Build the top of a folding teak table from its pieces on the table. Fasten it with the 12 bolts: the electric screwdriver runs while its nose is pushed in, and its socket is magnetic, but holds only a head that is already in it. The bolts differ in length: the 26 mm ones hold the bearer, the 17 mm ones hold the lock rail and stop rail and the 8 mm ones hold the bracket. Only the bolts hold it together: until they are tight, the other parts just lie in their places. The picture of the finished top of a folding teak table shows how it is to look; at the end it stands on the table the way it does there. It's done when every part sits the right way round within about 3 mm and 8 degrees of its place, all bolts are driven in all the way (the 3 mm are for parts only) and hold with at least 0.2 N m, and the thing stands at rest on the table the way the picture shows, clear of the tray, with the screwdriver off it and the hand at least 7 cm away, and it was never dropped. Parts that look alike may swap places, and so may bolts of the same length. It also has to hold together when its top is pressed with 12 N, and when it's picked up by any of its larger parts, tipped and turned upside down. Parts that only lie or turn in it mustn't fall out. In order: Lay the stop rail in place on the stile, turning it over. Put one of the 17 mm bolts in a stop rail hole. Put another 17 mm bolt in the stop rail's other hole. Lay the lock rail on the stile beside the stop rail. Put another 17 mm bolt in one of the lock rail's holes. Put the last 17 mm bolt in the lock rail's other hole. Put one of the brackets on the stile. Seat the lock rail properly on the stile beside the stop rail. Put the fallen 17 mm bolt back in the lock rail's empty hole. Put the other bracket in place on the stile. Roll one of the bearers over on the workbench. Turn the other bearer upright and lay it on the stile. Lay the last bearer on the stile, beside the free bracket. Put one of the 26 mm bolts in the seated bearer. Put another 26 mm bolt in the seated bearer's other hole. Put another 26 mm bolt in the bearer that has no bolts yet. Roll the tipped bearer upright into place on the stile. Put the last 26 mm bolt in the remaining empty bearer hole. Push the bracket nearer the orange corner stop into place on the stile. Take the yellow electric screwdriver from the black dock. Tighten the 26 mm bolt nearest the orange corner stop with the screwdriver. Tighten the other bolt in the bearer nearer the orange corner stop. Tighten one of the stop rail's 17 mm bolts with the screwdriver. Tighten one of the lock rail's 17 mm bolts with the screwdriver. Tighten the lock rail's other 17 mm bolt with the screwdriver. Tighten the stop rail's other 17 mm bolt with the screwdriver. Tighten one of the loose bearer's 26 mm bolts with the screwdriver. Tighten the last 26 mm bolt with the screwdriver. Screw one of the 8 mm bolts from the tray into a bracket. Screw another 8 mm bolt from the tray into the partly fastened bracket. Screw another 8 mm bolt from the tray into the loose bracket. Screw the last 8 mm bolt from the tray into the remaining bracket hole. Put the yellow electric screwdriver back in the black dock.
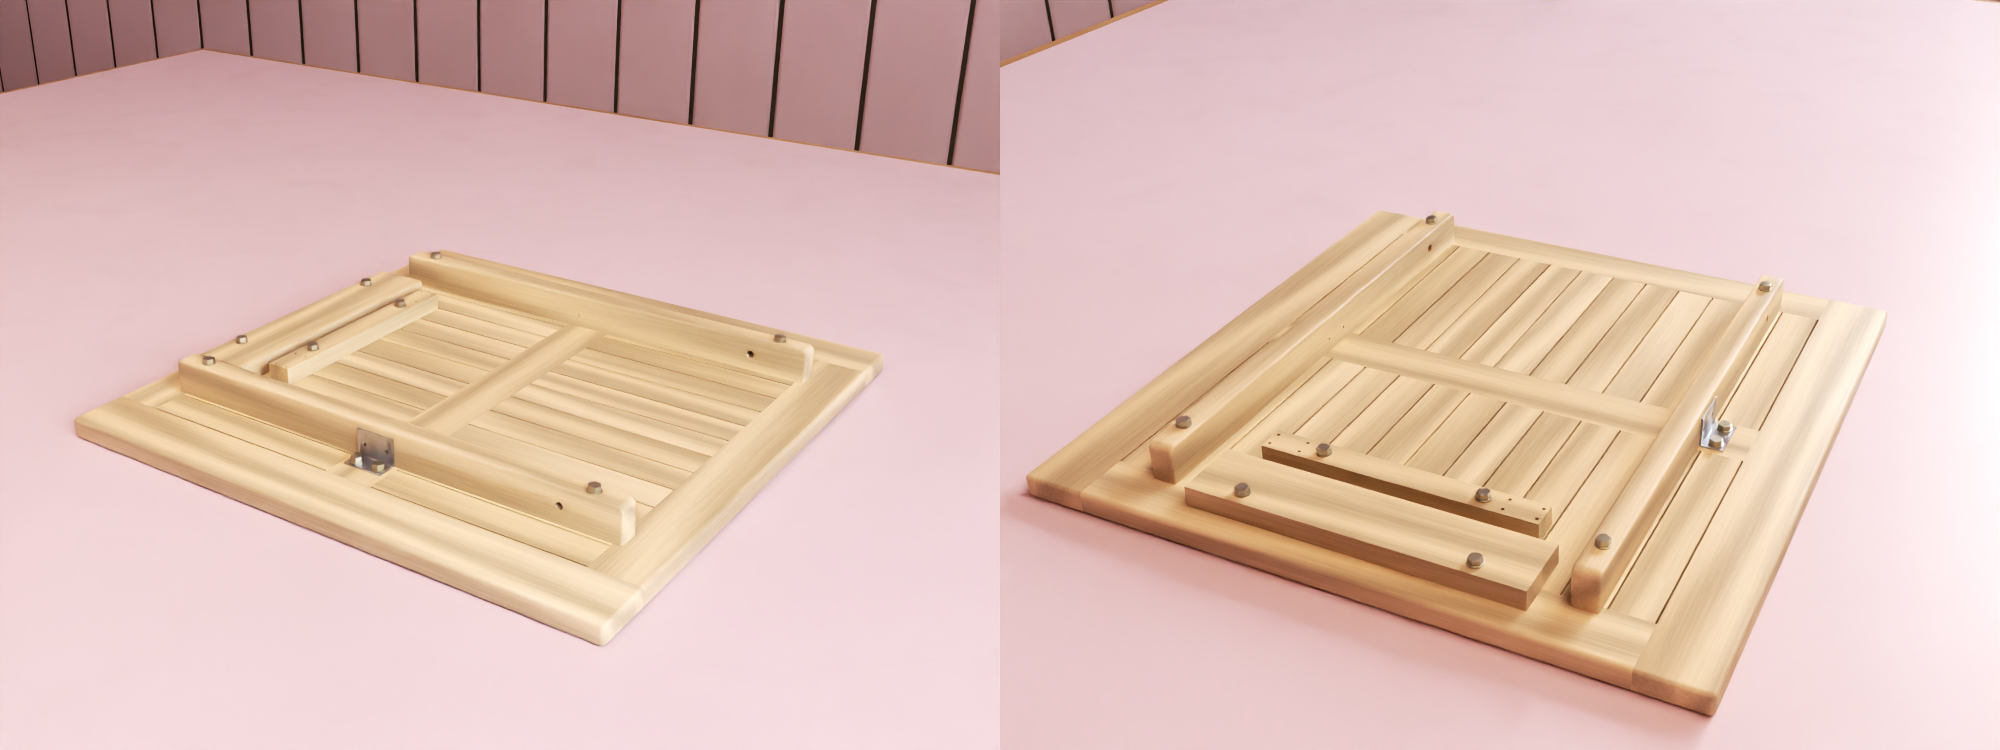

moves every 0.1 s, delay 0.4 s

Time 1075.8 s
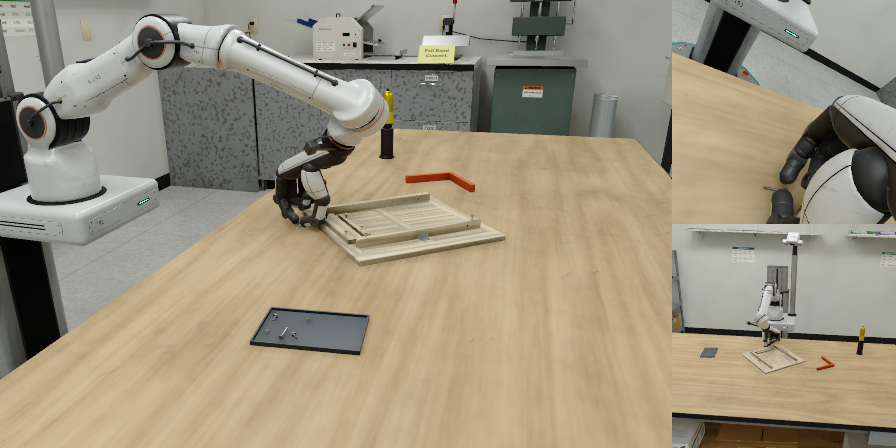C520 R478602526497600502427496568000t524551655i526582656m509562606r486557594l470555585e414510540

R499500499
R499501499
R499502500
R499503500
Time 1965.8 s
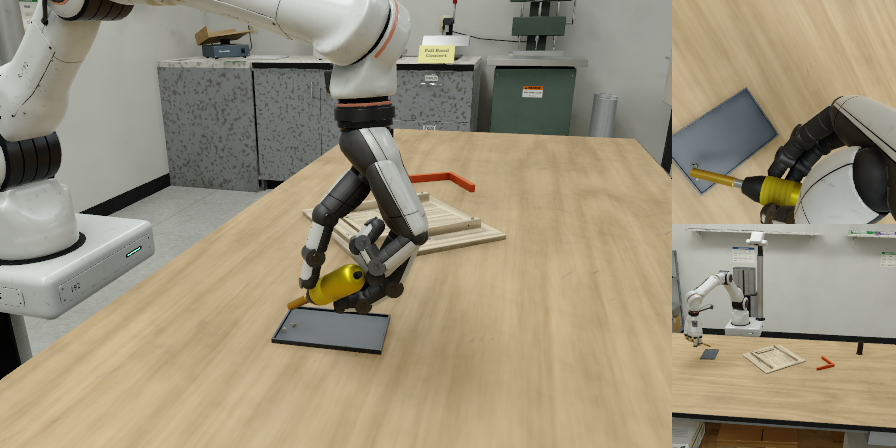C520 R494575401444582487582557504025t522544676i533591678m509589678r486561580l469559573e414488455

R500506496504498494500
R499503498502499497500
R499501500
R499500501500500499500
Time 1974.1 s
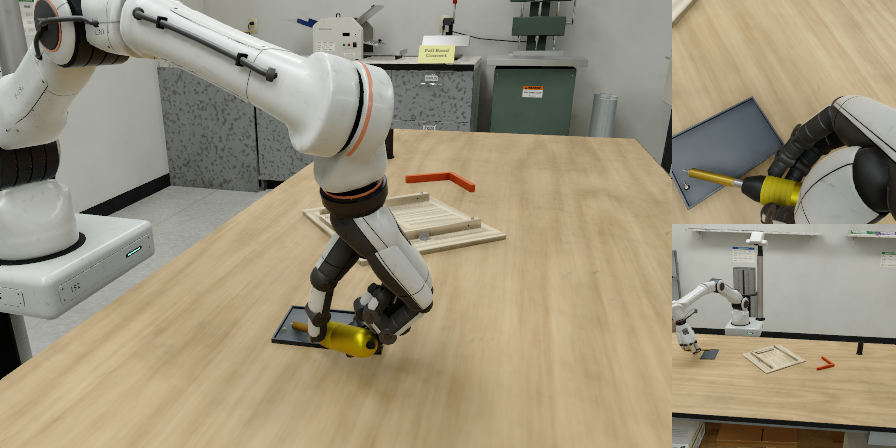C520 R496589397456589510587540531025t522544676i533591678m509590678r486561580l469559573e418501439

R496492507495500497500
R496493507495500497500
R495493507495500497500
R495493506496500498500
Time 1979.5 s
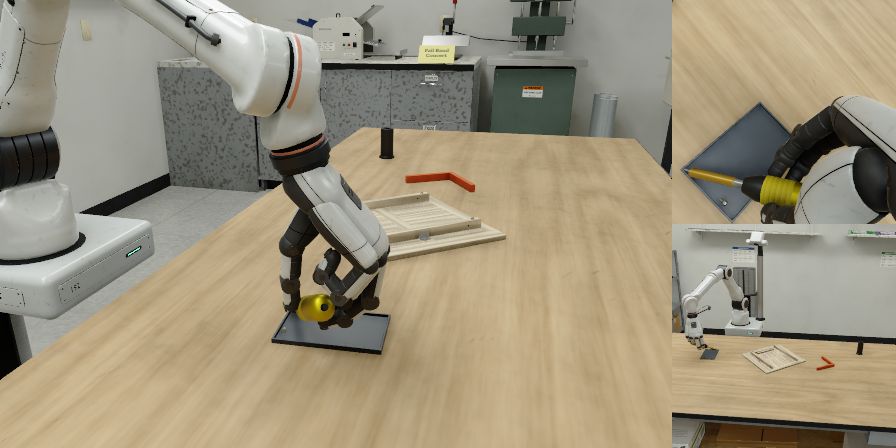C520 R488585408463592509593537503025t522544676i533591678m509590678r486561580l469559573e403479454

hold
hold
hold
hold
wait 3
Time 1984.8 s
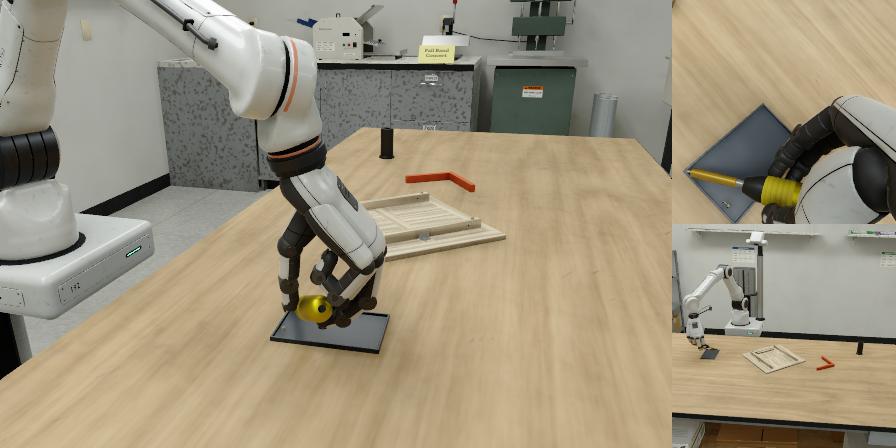C520 R487586410463592510593537502025t521544676i533591678m509590678r486561580l469559573e402479455

R496504504502502501500
hold
hold
Rt505524492
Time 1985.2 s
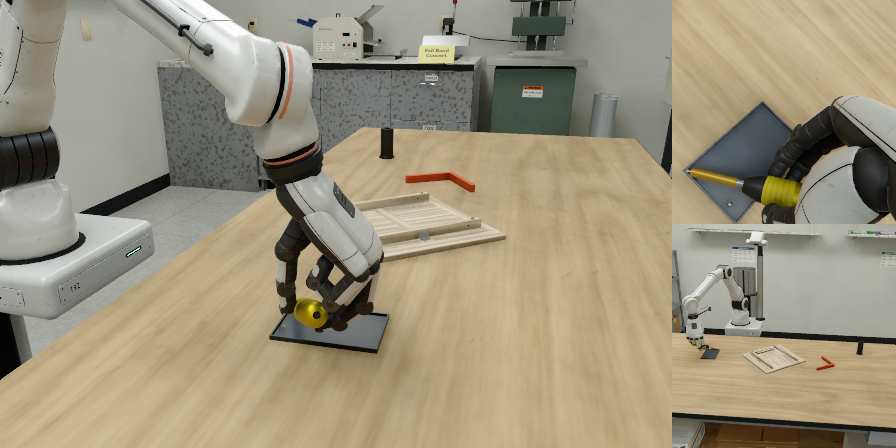C520 R486587410463592514593537500025t521544676i533591678m509590678r486561580l469559573e402479454

hold
R498501504
hold
hold
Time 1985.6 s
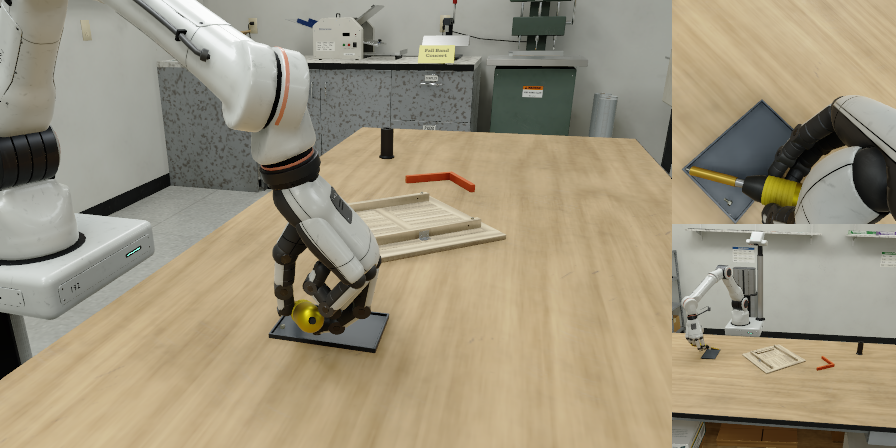C520 R486588410463591516593538499025t521544676i533591678m509590678r486561580l469559573e402479454

hold
hold
hold
hold
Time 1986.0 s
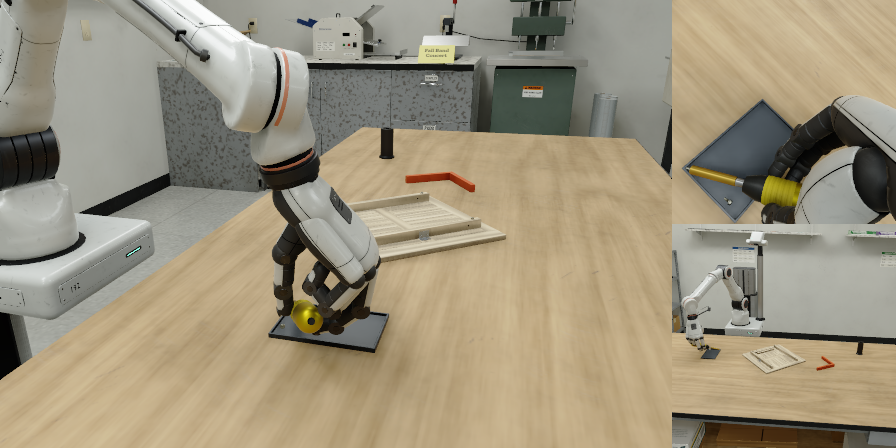C520 R486588410463591516593538499025t521544676i533591678m509590678r486561580l469559573e402479454

hold
hold
hold
hold
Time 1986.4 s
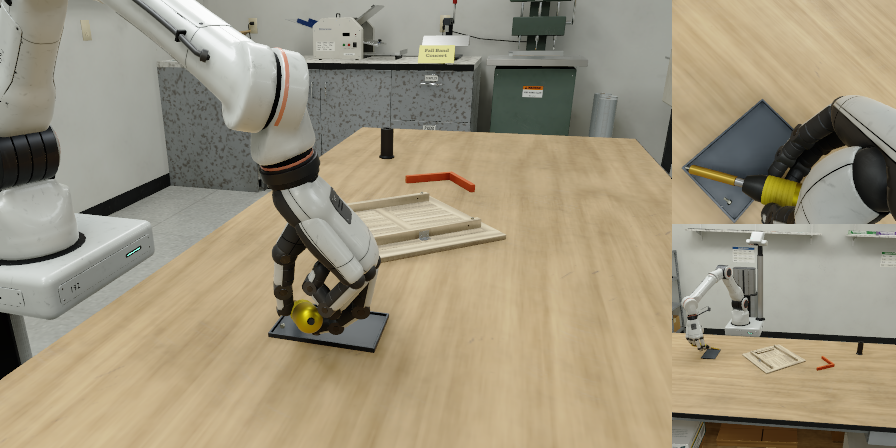C520 R486588410463591516593538499025t521544676i533591678m509590678r486561580l469559573e402479454

hold
hold
hold
hold
hold
hold
Rm499487494
hold
hold
Rt505524493
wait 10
R499500502t502524492
R499499500
R500498498m500487495
R500497497t503524493
R500495495
R501493493
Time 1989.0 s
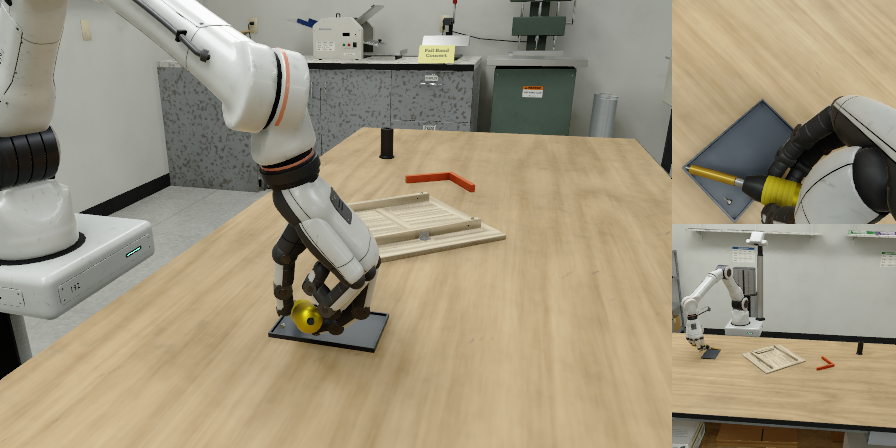C520 R486588410463591516592538499025t521544676i533591678m508590678r486561580l469559573e402479454

R501490493
R500486494
R500487495
R500493498
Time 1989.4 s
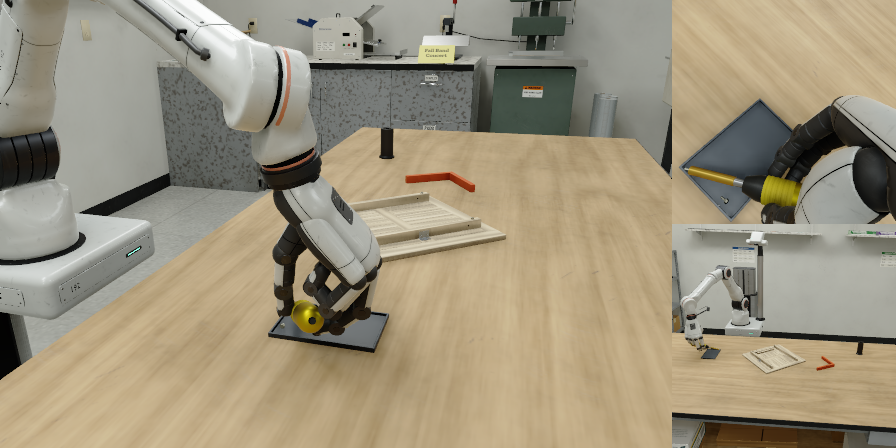C520 R486587409462591517592538499025t521544676i533591678m509590678r486561580l469559573e403480453

hold
hold
hold
hold
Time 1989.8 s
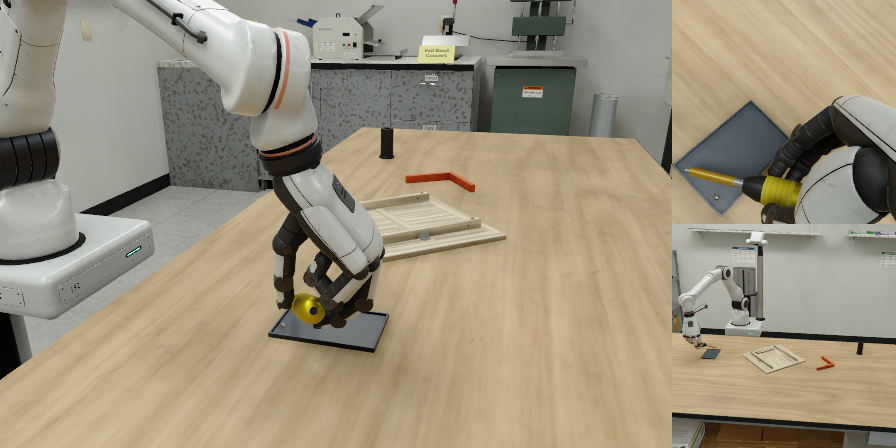C520 R486583406463591516592538499025t521544676i533591678m509590678r486561580l469559573e402480452

hold
hold
hold
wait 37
Rt503525492m499487494
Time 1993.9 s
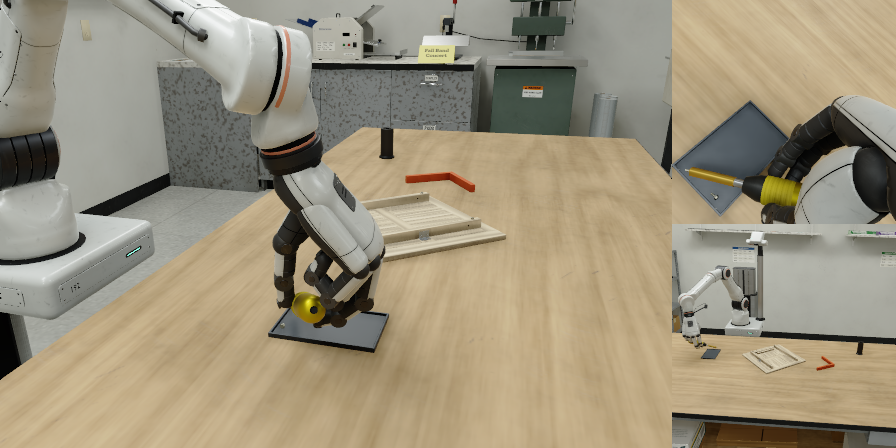C520 R486583405462591516592538499025t521544676i533591678m509590678r486561580l469559573e402480452

R500498501501502500500t504533488i498483494m499483492
R501498503502504500500t504534487i498482494m499482492
R503497505503506500500
R505496508505509501500
R506496510507513502500
R507496511508515502500
R507496512508516502500
R507496513508516502500
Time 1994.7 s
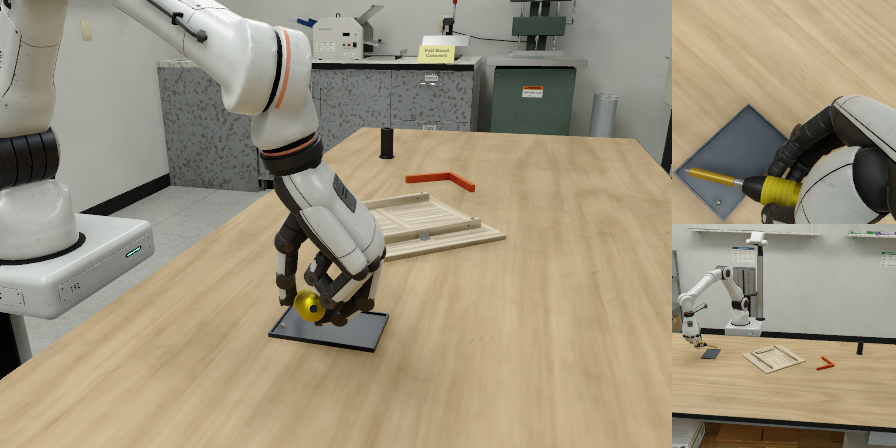C520 R487583407463591521592538495025t521544676i534591678m509589678r486561580l469559573e403481452

R507496513508516503500
R506496513508516503500
R506496513509515503500
R506496513509515503500
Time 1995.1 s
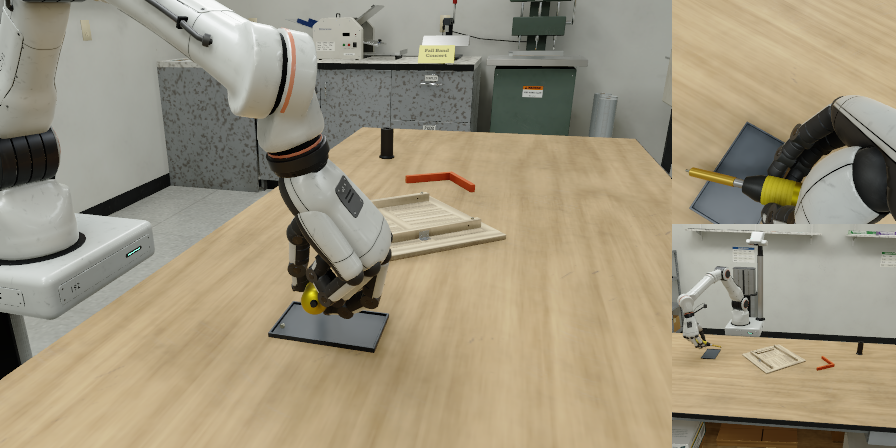C520 R491581412467586539588543480025t521544676i534591678m509589678r486561580l469559573e404482451

R506496513509515504500
R506496513509516504500
R506497513508515505500
R506497513509515505500
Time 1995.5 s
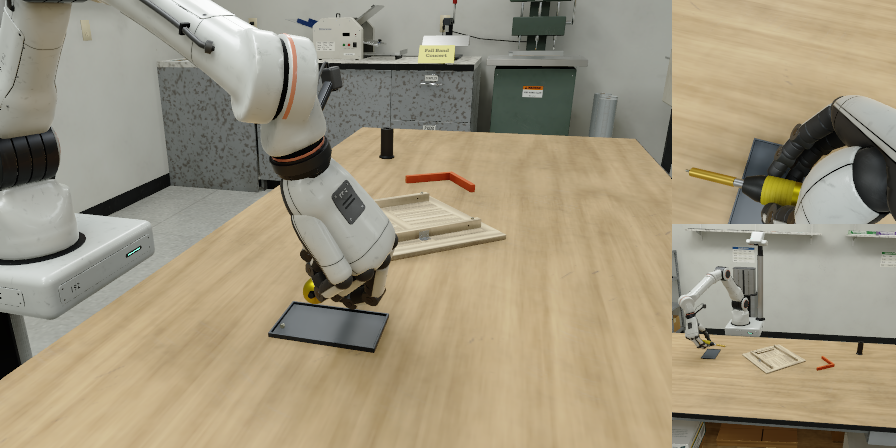C520 R494580419475578557579550466025t521544676i534591678m509589678r486561580l469559573e404482451

R506497513509515505500
R506497513509515505500
R506497514509515506500
R506497514509514506500
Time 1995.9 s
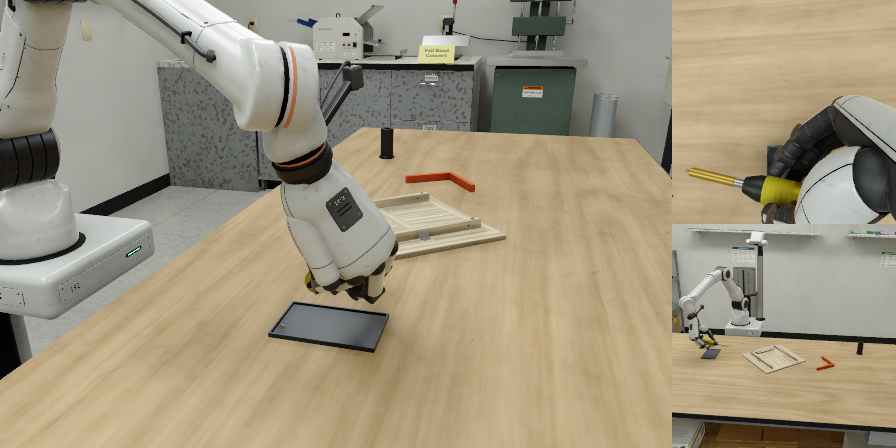C520 R498578426486568572566561456025t521544676i534591678m509589678r486561580l469559573e404482451

R506497515509514506500
R505497515509514506500
R505497515509514507500
R506496514509514507500
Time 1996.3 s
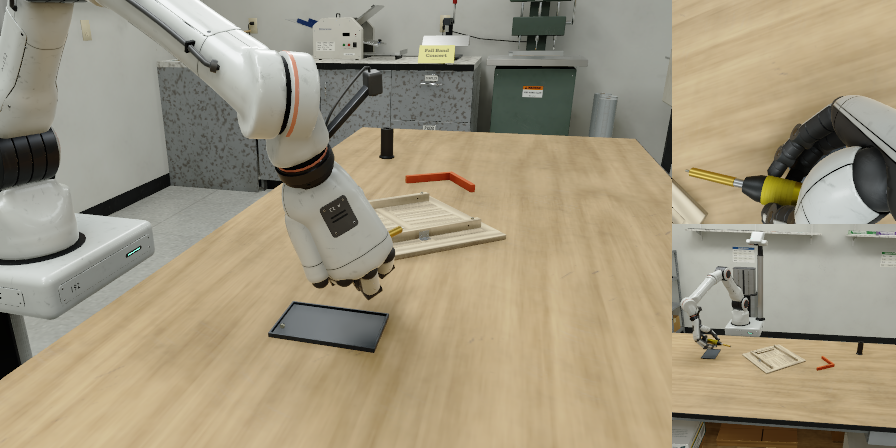C520 R502577432499557582549572451025t521544676i534591678m509590678r486561580l469559573e405482452

R505496515509513508500
R505497515509513508500
R506497515509513508500i497482494
R506497515509513508500
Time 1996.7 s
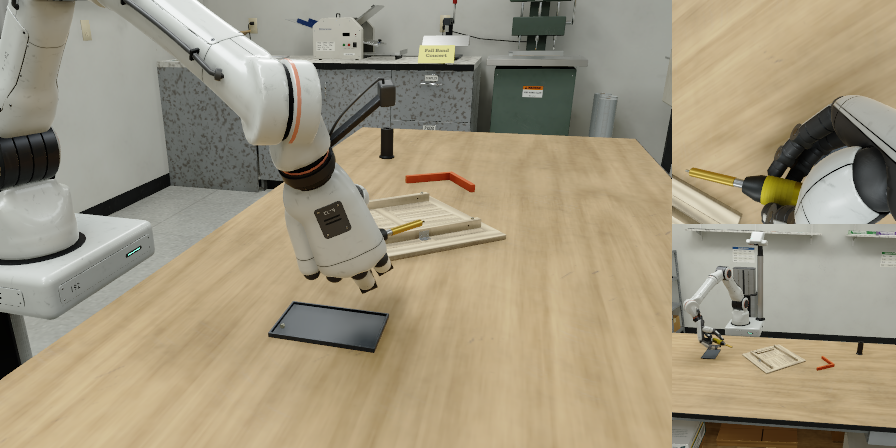C520 R505576439513545588531583453025t521544676i534591678m509590678r486561580l469559573e405481454

R506496516509513508500
R505496516509513508500
R505496516509513509500
R505496516510513510500
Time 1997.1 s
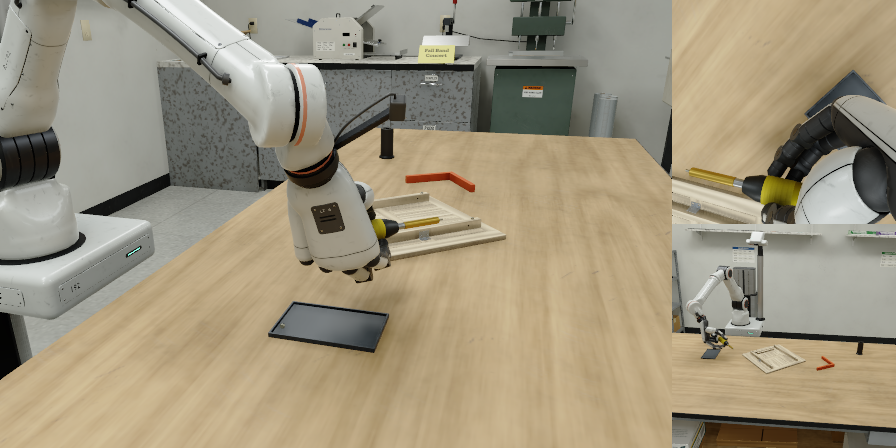C520 R509574445527535590512591461025t521545676i534591678m509590678r486561580l469559573e405480455

R506496516510512509500
R506496515509511509500
R506496516509512510500
R506496516509512510500
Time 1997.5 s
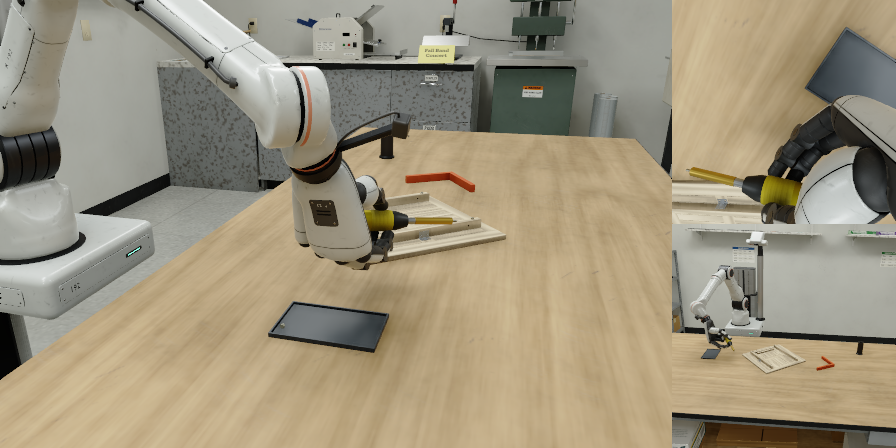C520 R513573452542527587492596474025t521545676i533591678m509590678r486561580l469559573e405479458

R506496517509511510500
R506495516509511511500
R506495516509511511500
R506495516509511511500
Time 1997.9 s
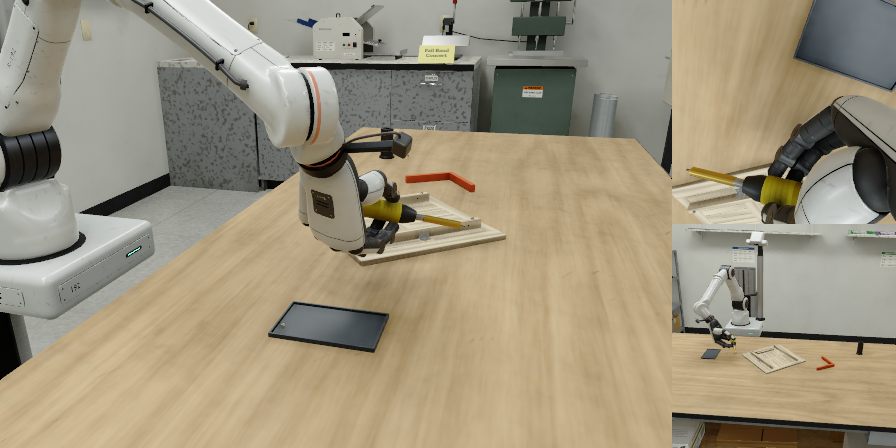C520 R517571459555522581474596491025t521545676i533591678m509590678r486561580l469559573e406479460

R506495516509510511500
R506495516509510511500
R507495516509510511500
R507494517509510512500
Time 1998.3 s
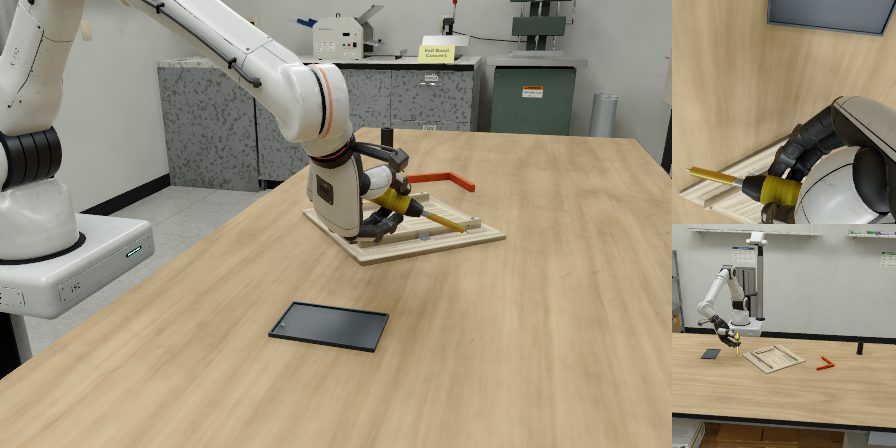C520 R521570466565521573459591510025t521545676i533591678m509590678r486561580l469559573e407479462

R506494517509510512500
R506494516509510512500
R507494515509509512500
R507493515509509512500
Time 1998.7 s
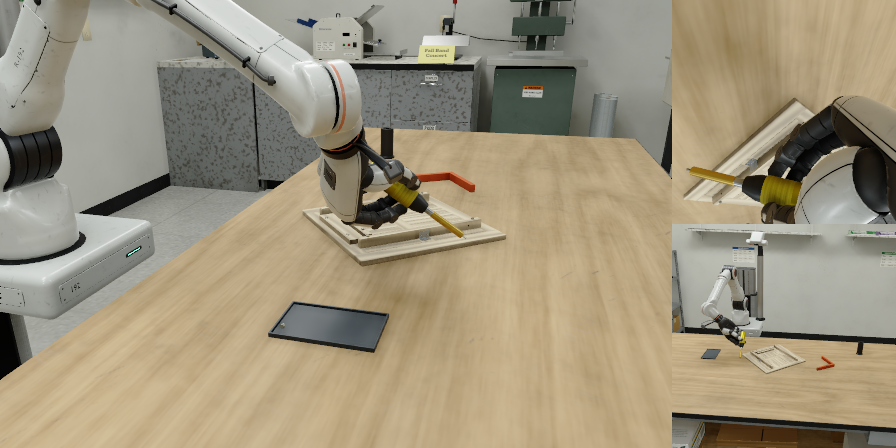C520 R524569473573524564447579530025t522545676i533591678m509589678r486561580l469559573e408479464

R507493515509509513500t503533488
R507494516509509513500
R508494516509508513500
R508493515509508513500
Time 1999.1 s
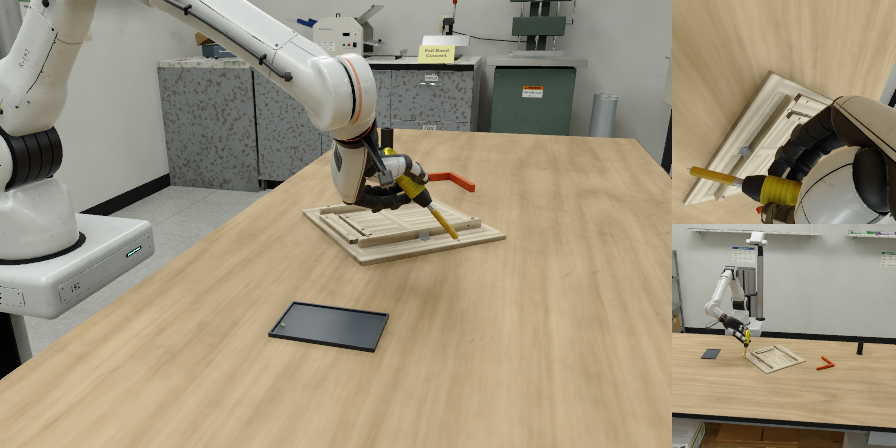C520 R528567479577531556439563548025t522545676i533591678m509589678r486561580l469559573e410480466

R508493516509508513500m500483493
R507494516508508513500
R508493515508508513500
R508494515508507513500t502534487
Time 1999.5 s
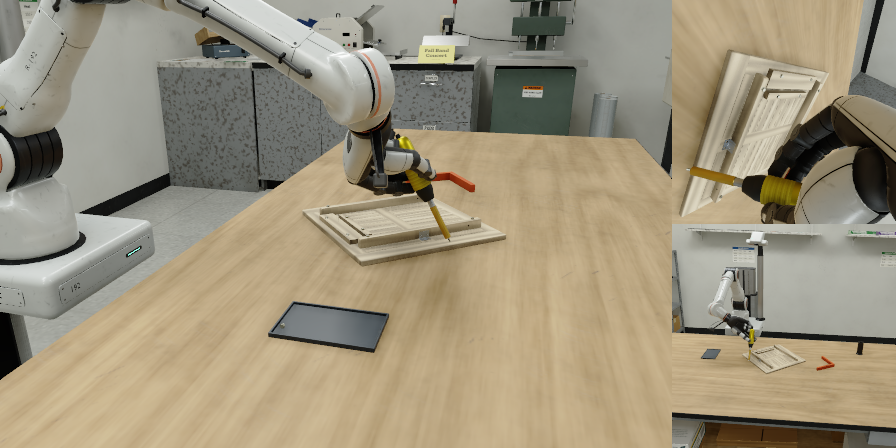C520 R532565486577540550436542564025t522545676i533591678m509589678r486561580l469559573e414482467

R507494513508507513500
R506495512507506511500
R504495509505504507500
R502496505504503504500
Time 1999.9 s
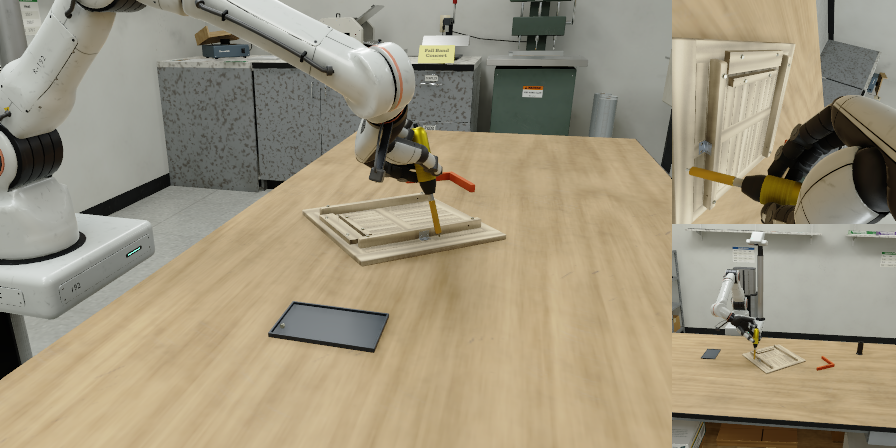C520 R536564493573551546439520576025t522544676i534591678m510589678r486561580l469559573e418485469

R500497502502502502500
hold
hold
R499498499501500499500
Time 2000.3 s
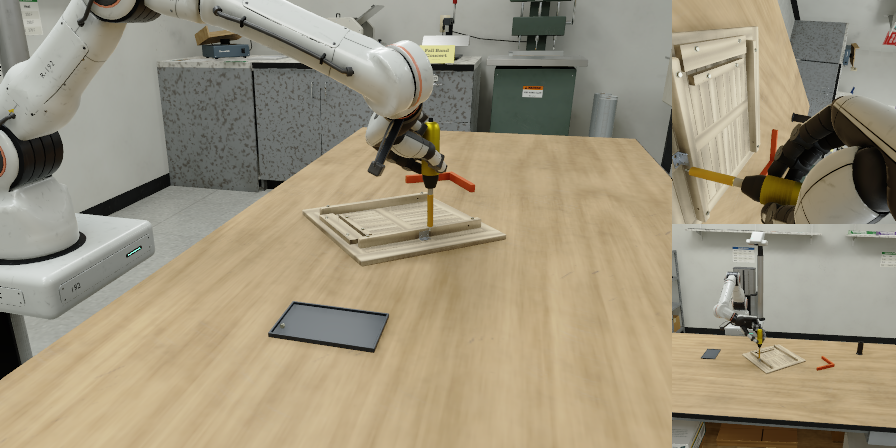C520 R539563498567559545444502583025t522545676i534591678m510589678r486561580l469559573e422489469

hold
hold
R499498500500500500500
hold
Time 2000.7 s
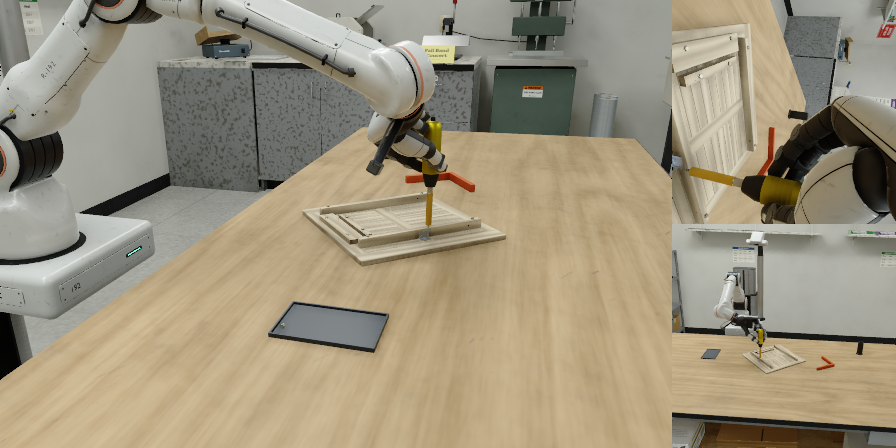C520 R539562499567559545445499584025t522545676i534591678m510589678r486561580l469559573e422489469

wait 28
Rm498483493
hold
hold
hold
hold
hold
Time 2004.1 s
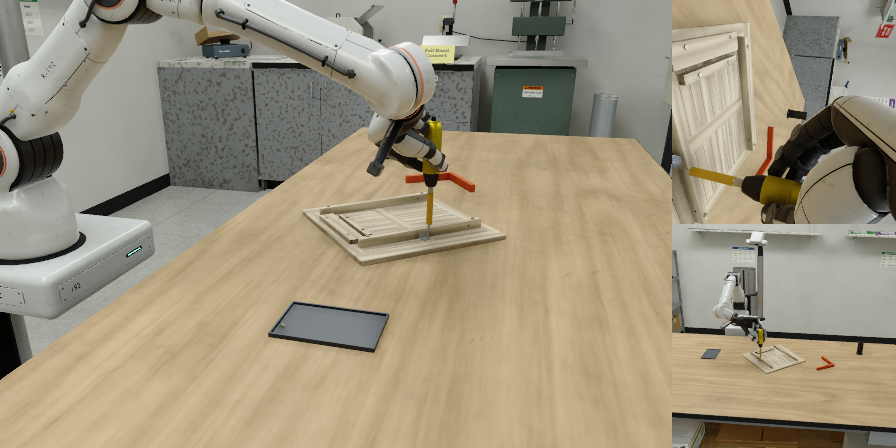C520 R540562499567559545445499584025t522545676i534591678m509589678r486561580l469559573e422489469

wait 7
Rt504534487m499482492
R499501497499500500500
R501504494499500501500
R501505494
R500505498
R498504501
R497503502
